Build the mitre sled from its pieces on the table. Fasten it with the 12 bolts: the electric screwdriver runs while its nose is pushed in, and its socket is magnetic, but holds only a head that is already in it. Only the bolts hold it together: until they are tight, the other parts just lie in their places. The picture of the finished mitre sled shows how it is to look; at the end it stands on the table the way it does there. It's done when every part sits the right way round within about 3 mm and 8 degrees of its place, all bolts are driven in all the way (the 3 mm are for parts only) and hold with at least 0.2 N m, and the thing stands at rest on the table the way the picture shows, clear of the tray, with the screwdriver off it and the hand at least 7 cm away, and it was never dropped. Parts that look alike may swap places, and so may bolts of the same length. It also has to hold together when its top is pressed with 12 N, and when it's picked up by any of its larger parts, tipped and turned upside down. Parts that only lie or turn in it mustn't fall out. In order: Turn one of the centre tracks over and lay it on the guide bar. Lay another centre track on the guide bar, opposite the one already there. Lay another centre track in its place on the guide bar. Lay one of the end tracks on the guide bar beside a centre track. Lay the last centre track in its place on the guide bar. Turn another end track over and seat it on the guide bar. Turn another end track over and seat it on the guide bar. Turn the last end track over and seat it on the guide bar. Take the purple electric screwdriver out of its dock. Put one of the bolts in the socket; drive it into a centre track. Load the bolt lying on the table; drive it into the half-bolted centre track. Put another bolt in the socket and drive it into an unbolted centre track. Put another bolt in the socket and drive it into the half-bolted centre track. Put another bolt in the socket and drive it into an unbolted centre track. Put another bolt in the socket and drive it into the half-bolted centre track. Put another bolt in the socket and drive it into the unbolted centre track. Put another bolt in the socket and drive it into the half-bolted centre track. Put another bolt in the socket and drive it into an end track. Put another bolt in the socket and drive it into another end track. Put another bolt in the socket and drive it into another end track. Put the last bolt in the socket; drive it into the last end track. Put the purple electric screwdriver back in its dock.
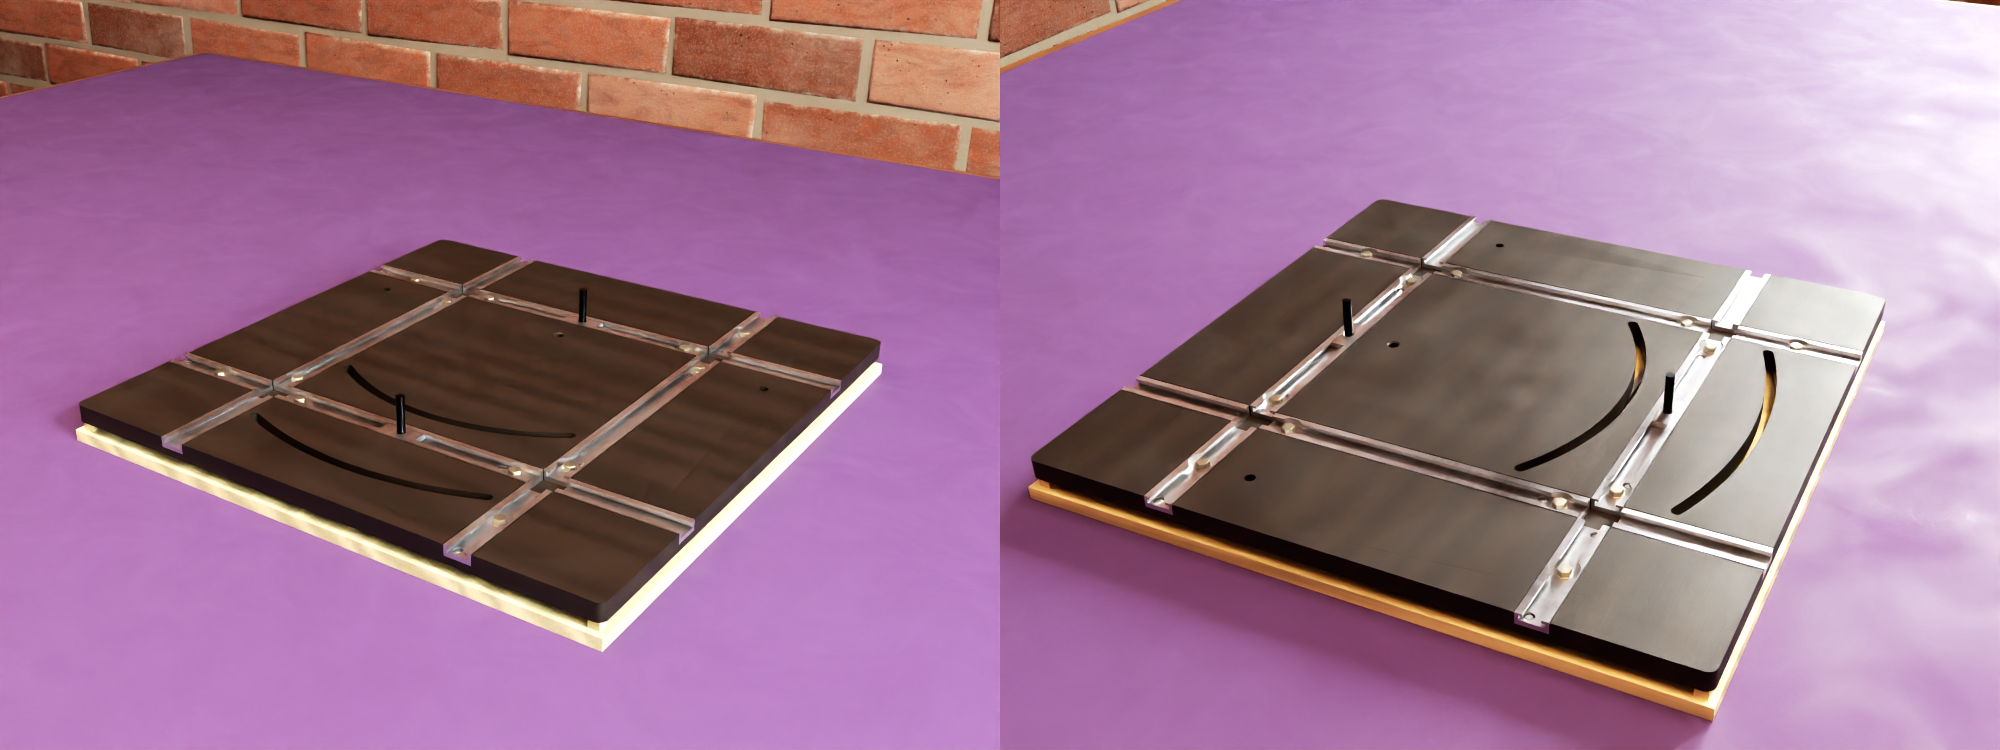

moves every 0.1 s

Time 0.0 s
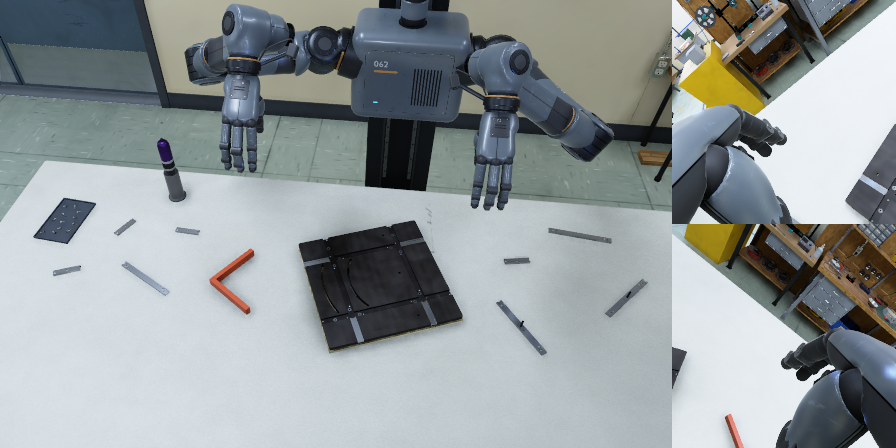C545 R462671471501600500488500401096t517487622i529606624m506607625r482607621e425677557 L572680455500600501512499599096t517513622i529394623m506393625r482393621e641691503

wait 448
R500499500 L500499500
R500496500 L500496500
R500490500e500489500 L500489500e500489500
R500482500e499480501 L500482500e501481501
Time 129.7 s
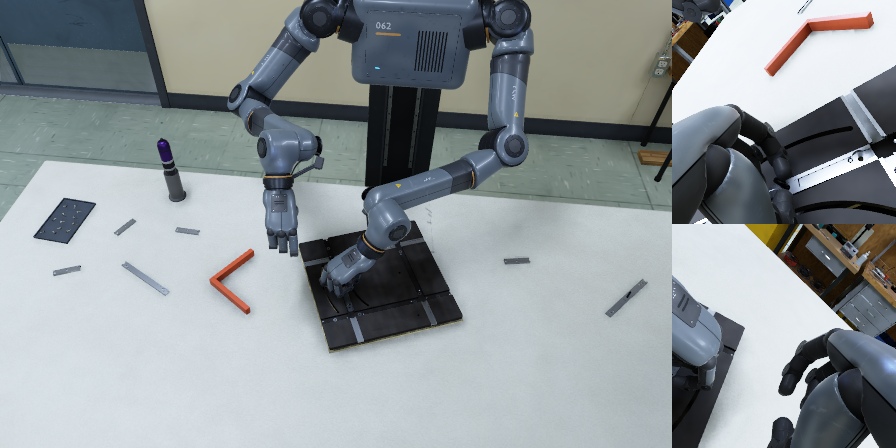C545 R477731459501600499503499400009t517528607i526565609m506544575r487540567e446710565 L505762454500600503590499544002t517468608i525443609m506456571r487460563e601707514

Lt500503500i500498500
Lt500503500i500497500
L500499501t501505500i501492500m500500502r500500502
Lt501503500m500500503r500500503
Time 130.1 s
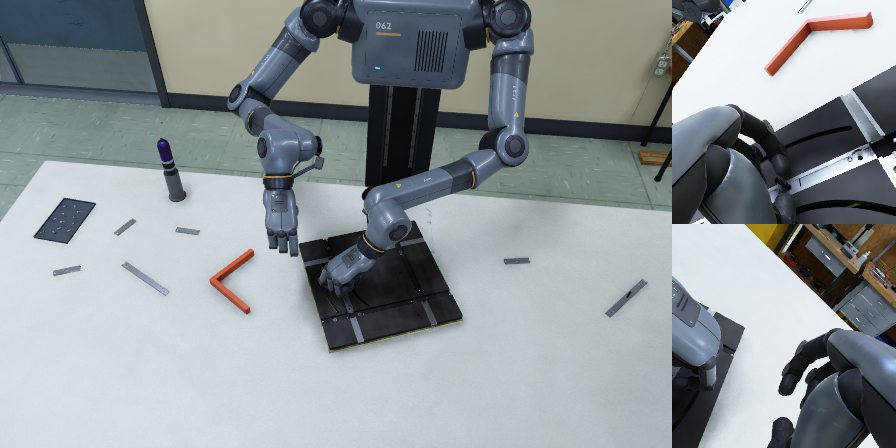C545 R477731459501600499503499400009t517528607i526565609m506544575r487540567e446710565 L505762454500600503590499544008t517472608i525438609m506456572r487460564e601707514

L500499500
Lm500500502r500500502
hold
Lt500499500
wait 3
Le494505506
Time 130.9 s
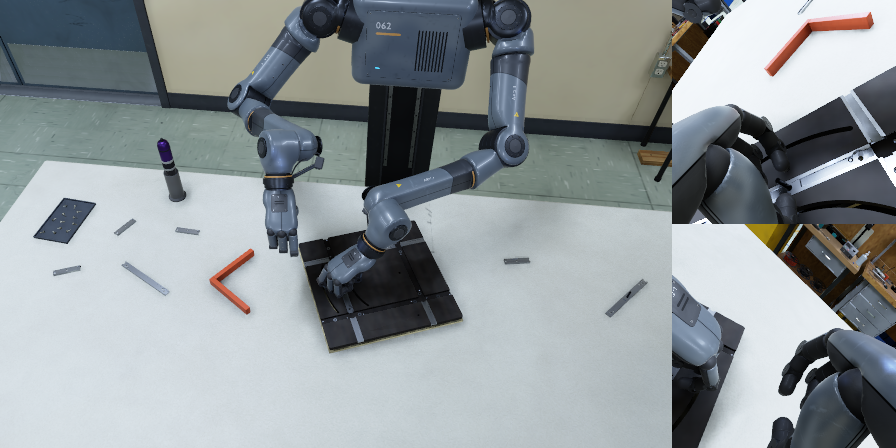C545 R477731459501600499503499400009t517528607i526565609m506544575r487540567e446710565 L506762454500600503590499544010t518472608i526435609m506456574r487460566e601707514

hold
hold
L500500500
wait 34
L500499500
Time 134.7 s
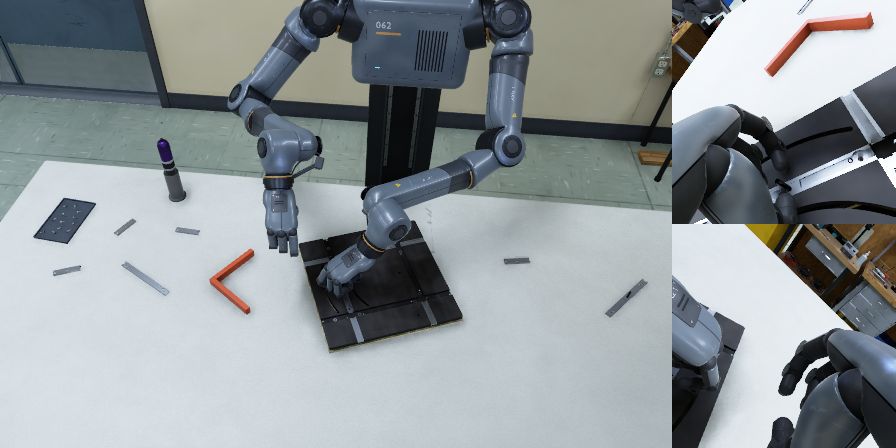C545 R477731459501600499503499400009t517528607i526565609m506544575r487540567e446709565 L505762454500600503590499544010t518472608i526435609m506456574r487460566e599708515

L500496500
L500491500
L502486500
L506483499500498499500t500502500i500499500
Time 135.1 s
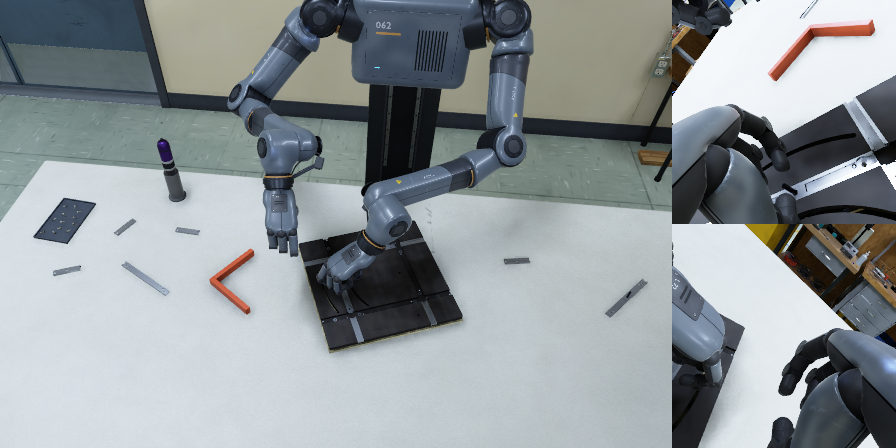C545 R477731459501600499503499400009t517528607i526565609m506544575r487540567e446709565 L506758454500600503590499544010t518472608i526435609m506456574r487460566e600707515

L514482499500495500500
L523485500500492500500
L534490499500489500500
L542494499500487500500
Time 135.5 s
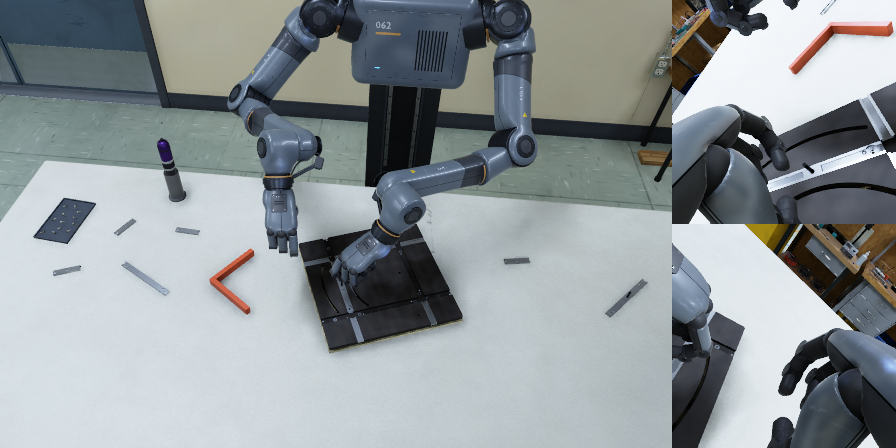C545 R477731459502600499503499400009t517528607i526565609m506544575r487540567e446709565 L515752453499600503584499554012t517473608i526434609m506456574r487460566e609710517

L548497498500484499500
L550499498500483499500
L552500499500483500500
L552500500500483500500
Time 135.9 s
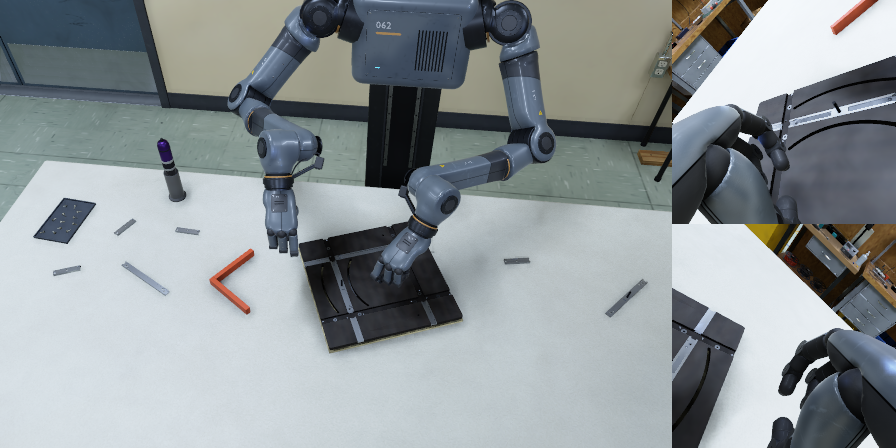C545 R477731459502600499503499400009t517528607i526565609m506544575r487540567e446709565 L537751452498600502568499573012t517473608i526434609m506456574r487460566e623714526

L551500499501483499500
L550500499501483499500
L551501498500483499500
L551501498500483499500
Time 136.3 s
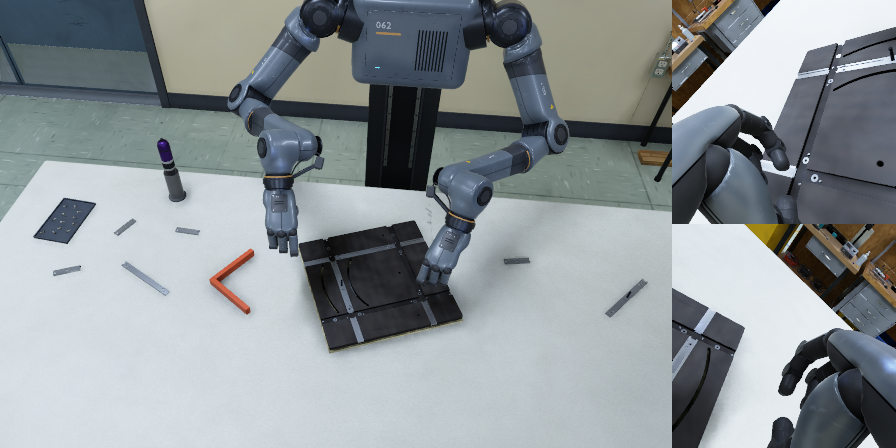C545 R477731459502600499503499400009t517528607i526565609m506544575r487540567e446709565 L560751452498600502546499589012t517473608i526434609m506456574r487460566e634716537

L551501499500483499500
L551501499500483499500
L551500499500483499500e518498519
L550500499500483499500
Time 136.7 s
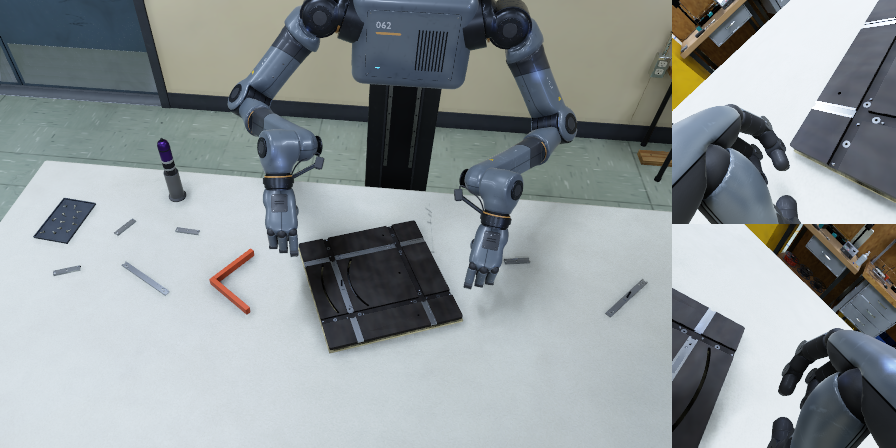C545 R477731459501600499503499400009t517528607i526565609m506544575r487540567e446710565 L586751451499600501518499598012t517473608i526434609m506456574r487460566e644715548

L551500499500483499500
L552499499500483500500
L552500499500483499500
L551500499500482499500
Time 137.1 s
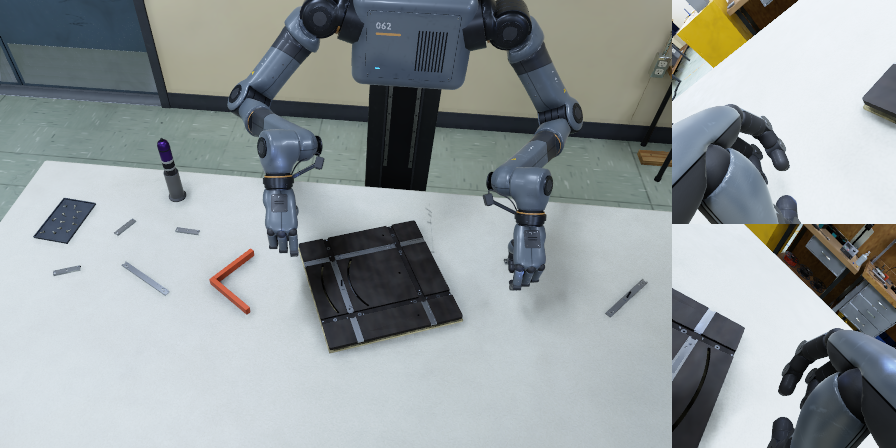C545 R477731459501600499503499400009t517528607i526565609m506544575r487540567e446710565 L606751451498600501496499600012t517473608i526434609m506456574r487460566e648714554

L552500499500482499500
L552500499500483499500e508495510
L552500499500483499500
L551500499500483499500
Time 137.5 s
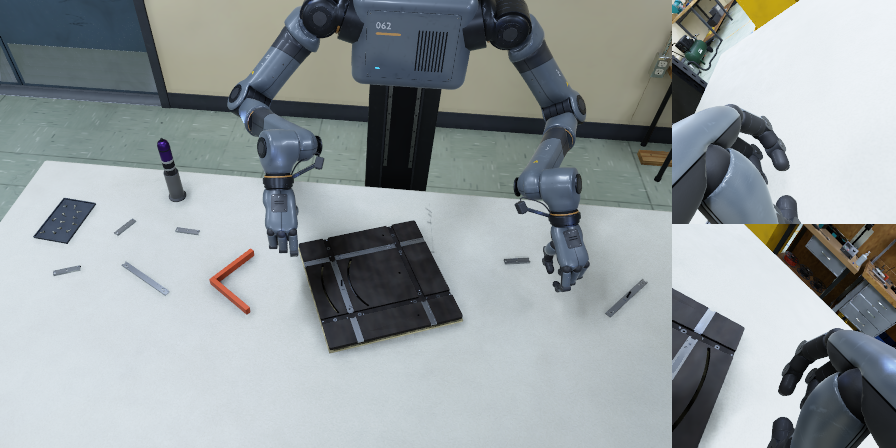C545 R477731459501600499503499400009t517528607i526565609m506544575r487540567e446709565 L629751450499600501469499595012t517473608i526434609m506456574r487460566e651713559

L550500498500483499500
L550501498500483499500
L550501499500483499500
L549501500500483500500e504496497
